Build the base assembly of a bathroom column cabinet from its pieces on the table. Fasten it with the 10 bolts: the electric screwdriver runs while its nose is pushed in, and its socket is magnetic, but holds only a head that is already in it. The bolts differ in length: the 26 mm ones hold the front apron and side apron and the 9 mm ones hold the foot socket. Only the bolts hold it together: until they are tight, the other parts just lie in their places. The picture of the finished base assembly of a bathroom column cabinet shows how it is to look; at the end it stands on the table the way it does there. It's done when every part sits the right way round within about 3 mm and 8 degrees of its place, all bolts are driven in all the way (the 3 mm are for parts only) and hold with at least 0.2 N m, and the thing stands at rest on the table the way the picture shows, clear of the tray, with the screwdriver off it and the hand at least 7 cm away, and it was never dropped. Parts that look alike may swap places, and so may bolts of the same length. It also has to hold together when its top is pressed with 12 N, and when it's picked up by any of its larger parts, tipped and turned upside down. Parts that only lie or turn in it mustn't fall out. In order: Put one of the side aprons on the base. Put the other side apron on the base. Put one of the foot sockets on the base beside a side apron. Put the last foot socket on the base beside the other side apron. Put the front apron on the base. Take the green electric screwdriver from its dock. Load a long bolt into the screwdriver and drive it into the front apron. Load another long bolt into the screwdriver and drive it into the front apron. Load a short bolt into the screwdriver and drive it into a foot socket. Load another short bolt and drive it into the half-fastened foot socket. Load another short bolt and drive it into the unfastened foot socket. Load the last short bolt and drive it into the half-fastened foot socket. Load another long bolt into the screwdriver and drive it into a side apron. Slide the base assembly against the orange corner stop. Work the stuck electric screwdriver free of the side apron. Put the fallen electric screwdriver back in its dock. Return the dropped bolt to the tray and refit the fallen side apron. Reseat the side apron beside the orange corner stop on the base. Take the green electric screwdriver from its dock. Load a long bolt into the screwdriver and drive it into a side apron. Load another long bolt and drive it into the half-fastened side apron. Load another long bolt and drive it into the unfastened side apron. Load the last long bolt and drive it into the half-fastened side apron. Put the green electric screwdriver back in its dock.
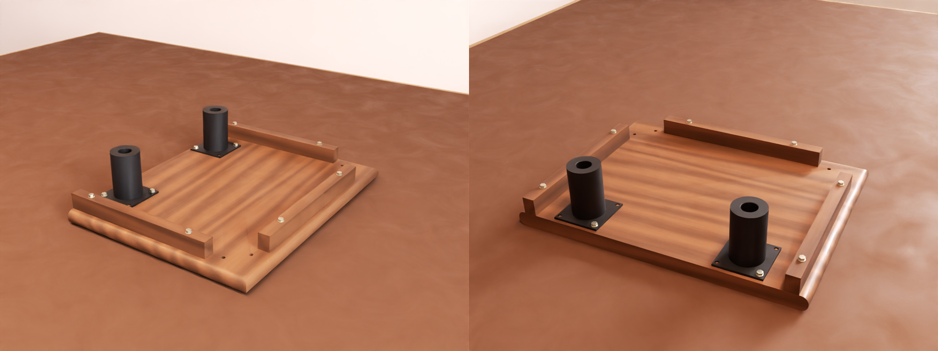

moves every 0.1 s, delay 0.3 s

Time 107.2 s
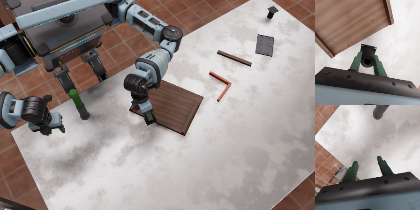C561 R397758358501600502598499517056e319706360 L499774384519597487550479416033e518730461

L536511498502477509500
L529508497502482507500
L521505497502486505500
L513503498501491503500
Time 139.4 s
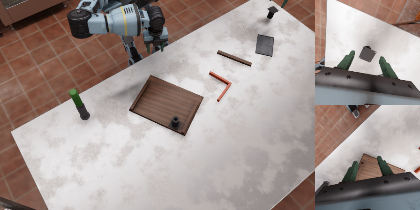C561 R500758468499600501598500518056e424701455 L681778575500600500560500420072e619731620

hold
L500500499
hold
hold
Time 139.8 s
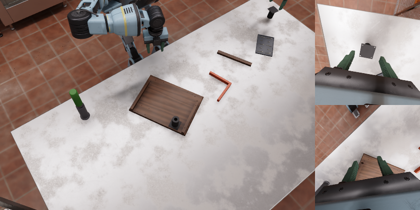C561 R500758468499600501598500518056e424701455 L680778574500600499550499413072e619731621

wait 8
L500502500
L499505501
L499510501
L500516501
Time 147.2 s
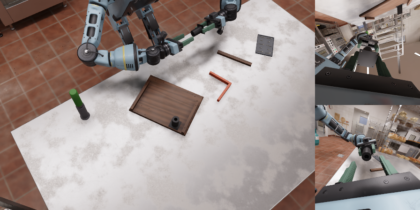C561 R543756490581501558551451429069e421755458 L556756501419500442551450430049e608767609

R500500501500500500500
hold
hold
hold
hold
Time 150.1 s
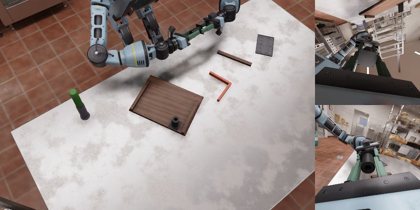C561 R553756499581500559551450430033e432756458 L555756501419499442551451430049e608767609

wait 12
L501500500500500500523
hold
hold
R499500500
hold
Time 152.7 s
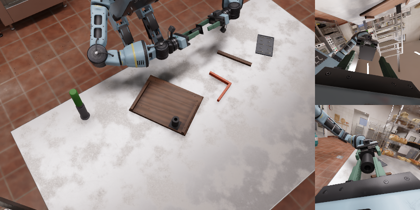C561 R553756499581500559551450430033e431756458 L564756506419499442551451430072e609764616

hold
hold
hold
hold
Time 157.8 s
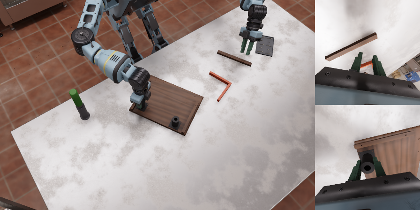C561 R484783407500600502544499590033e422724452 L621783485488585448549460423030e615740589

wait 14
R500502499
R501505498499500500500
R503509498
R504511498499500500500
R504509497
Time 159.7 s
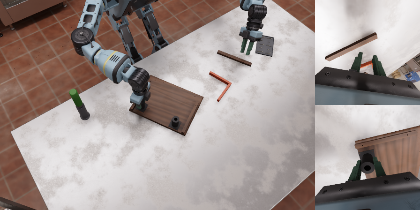C561 R484784406500600501544499590033e422725452 L621783485488585448549460423030e615740589

R503505498
R501502499
hold
hold
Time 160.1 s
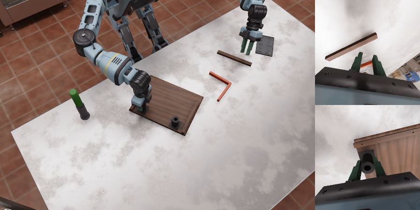C561 R485788405500600500544500590033e424727452 L621783485488585448549460423030e615740589

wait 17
R500501500
R501503500
R501504500
R500504500
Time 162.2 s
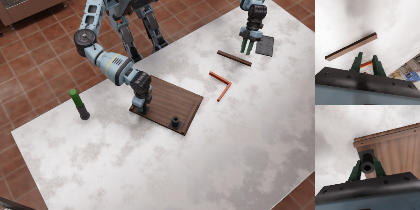C561 R485788405500600500544500590033e424727452 L621783485488585448549460423030e615740589

R499503500
R499504500
R500504500500501500500
hold
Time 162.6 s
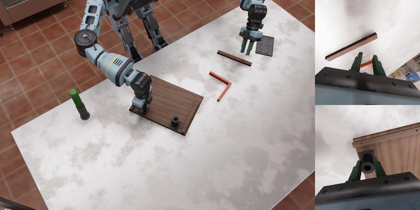C561 R486790405500600500544500590033e424727452 L621782485488585448549460423030e615740589

hold
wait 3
Re498511500
Le501499500
hold
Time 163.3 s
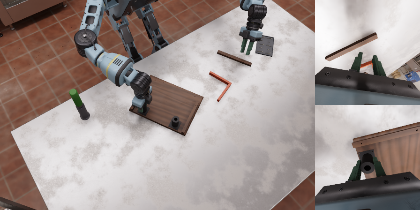C561 R486790405500600500544500590033e424727452 L621782485488585448549460423030e615740589

hold
hold
hold
hold
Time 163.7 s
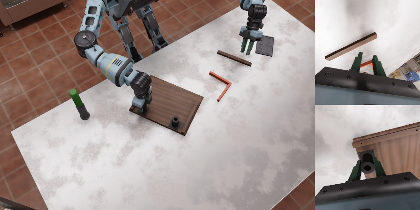C561 R486790405500600500544500590033e424729452 L621782485488585448549459423030e616740589

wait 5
R499505500
R499504501
R498504502500499500500
hold
R498505501
hold
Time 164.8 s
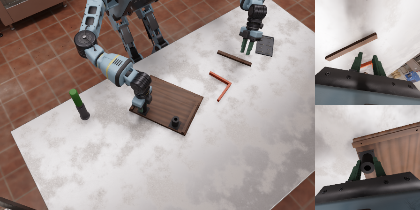C561 R485790405500600499544500590033e424729452 L621783485488585448549460423030e616740589

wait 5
Re500511501
hold
hold
hold
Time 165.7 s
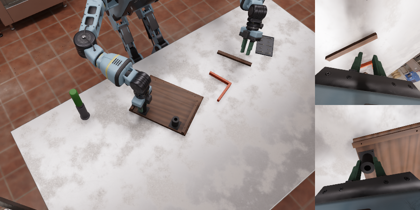C561 R485790405501600499544500590033e423731452 L621782485488585448549460423030e616740589

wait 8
R498504501501500501514
R498503501501500501513
R498500501500500501517
R500492500
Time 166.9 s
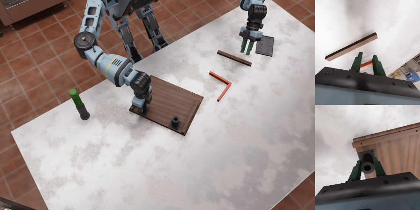C561 R485790405500600500544500590033e424731452 L621783485488585448549460423030e616740589

R500486500500500500512
R501480499
R502476499500500500506
R501476500
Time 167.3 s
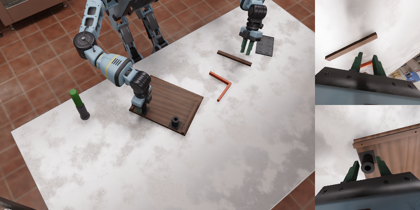C561 R485787406500600500544501590062e423730452 L621782485488585448549460423030e616740589

R500480501
R501487501
R501494501
R500497500
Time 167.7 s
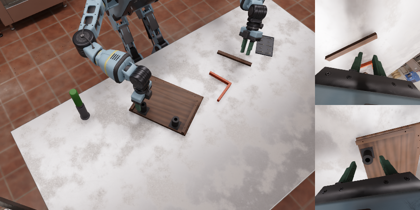C561 R485777405500600499544501590068e424726452 L621782485488585448549460423030e616740589

R500499500
hold
hold
hold
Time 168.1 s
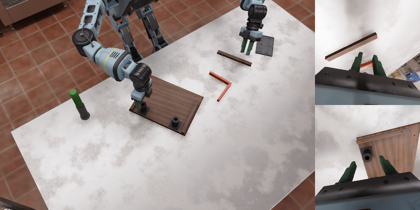C561 R485775406500600500544500590068e424726452 L621783485488585448549460423030e616740589

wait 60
L498501501501502499504
L494503502503506498500
L489505505506513495500
L484507509510521492500
L480510511512525490503
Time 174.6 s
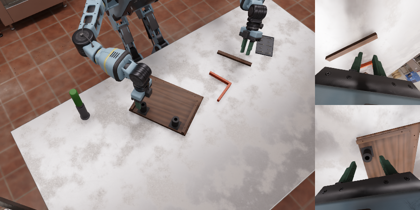C561 R486775406500600500544501590068e424726452 L621783485488585450547460421034e615740588

L480512511513527489500
L480511512513528488503
L481510512513528488500
L482508511513526489500e495492482
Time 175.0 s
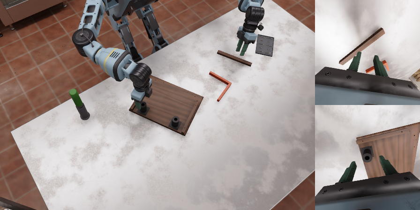C561 R485775406500600500544501590068e424726452 L613787489486594468514470406037e614738582

L484507510512523491500
L488505507509518493500
L492503504505512495500
L495502502503506498500
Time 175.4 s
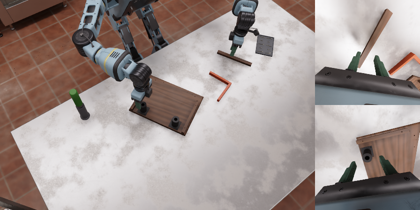C561 R485776406499600500544500590068e424726452 L605791494494599492470490405040e612736575

hold
hold
L500500500500500500500
hold
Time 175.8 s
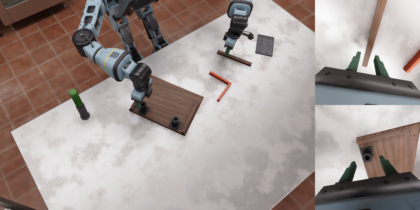C561 R485775406500600500544501590068e424726452 L602792495499600500455499411040e611735572

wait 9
L500502500
L500506500
L500511500
L500514500
L500514500
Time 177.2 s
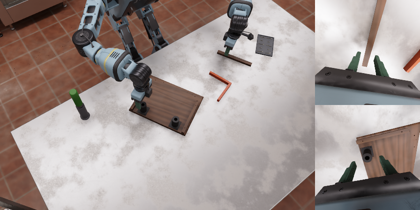C561 R485775406500600500544501590068e424726452 L602793495499600500455499411040e611736572

L499511499
L499507499
L500503500
hold
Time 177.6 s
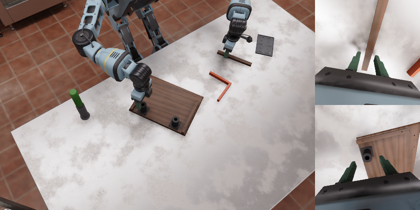C561 R486775406500600500544501590068e424726452 L602799495499600500455499411040e610739572

L500500500
L500500500500500499460
hold
hold
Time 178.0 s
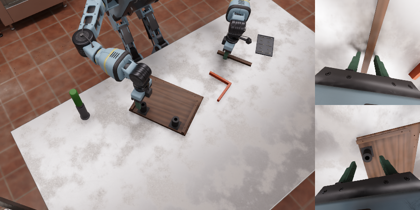C561 R485775406500600500544501590068e424726452 L601800495499600500455499411040e610739572

hold
hold
hold
hold
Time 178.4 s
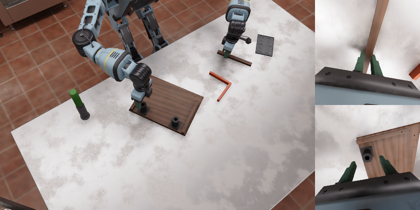C561 R485775406500600500544501590068e424726452 L601800495500600500455500411018e610739572

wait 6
R500500500500500500503
R502500503501500499500 L500496499
R506499508503501498493 L500490499
R513498516505502495500 L499480500500501501500
R520497526508504493492 L496469503499502501500e504484503
R525495534511505491500 L485462505498504502500
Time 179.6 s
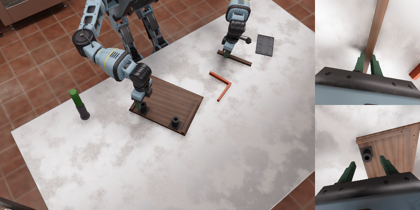C561 R486775407501600501544499590071e424726452 L601799495500600500455500411018e610738572

R532494540514506488497 L472459508496507504500
R534493543515507487500 L462465510495510505500
R534490545515507488497e498506500 L456472511494512506500
R533489545515506488500 L452477511493513507500e504496508
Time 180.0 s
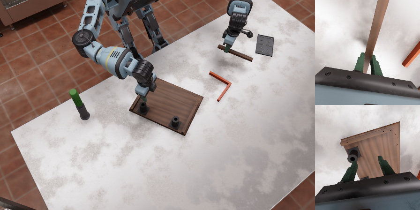C561 R496774419513598514549481585058e423729452 L597784497497600497451496413018e612732575

R533489547515506487496 L450478510492514508500
R535488547514507487500 L452477509492514508500
R536490546515507487497 L454481509493513507500
R536490544515506487500 L461483507494511506500
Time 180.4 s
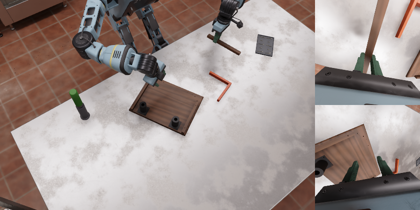C561 R511769439532589533551454573051e423732452 L577772501487598488436483425018e614730578

R534491542515507487500 L469487505496509505500
R533490542515507487500 L478490503497506504500
R534489544514507487500 L485493502498504503500
R533488543514506488500 L492497501499502501500
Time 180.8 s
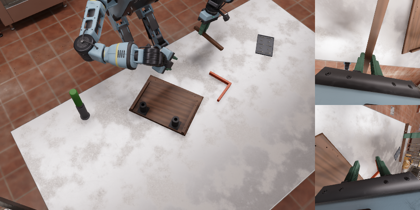C561 R526765459551572547547431555048e424738453 L558764505475595482426469440018e613730577

R530489538513506489503 L497499500499501500500
R525491532511505490500 Le501496501
R519492527509504491496e507510502
R514493520507503494500
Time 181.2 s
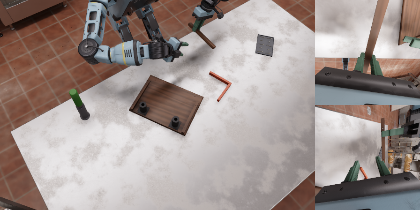C561 R540760478568550554537413533048e428746454 L552761505472594481424466445018e613730576

R510496511504502496500
R506498506502501498500
hold
hold
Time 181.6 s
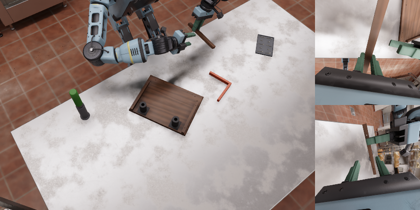C561 R548757489575536555529407520046e431750455 L552761505472594480424465445018e613729576

hold
hold
hold
hold
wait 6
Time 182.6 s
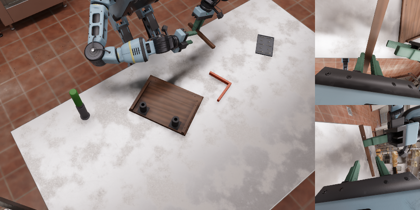C561 R549756490576534555528406519046e431750455 L552761505472594480424465445018e613729576

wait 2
R502501501
R505502503
R509503506
R515506510
R518508512
R517508511499500500500
R513505509
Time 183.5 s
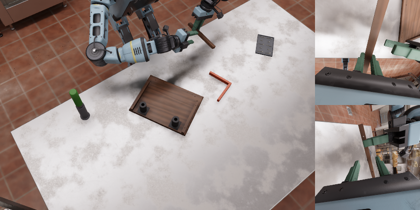C561 R552757491576534555528406519046e435751455 L552761505472594480424465445018e613729576

R508503506
R505501502
R502500501
hold
